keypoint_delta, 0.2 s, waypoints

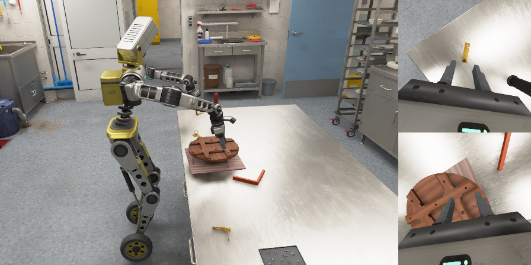R 122 794 1554, 26 96 -3, -11 0 -99, 49. L -41 826 2297, 22 94 27, 78 0 -63, 40. Base. Camera 926, -1 42 91, 100 1 0

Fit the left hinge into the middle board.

L501503500 B500500500
